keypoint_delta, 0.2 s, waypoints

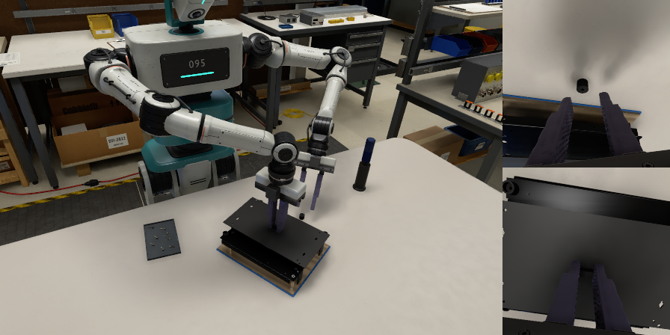R 86 686 714, -1 100 0, 81 1 -59, 17. L 193 730 857, -19 83 -52, 96 5 -26, 36. Base. Camera 782, 1 57 82, 100 -2 0

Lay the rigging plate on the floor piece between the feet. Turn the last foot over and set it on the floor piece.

R500507499515500489487500510 L508507508481480477483480485
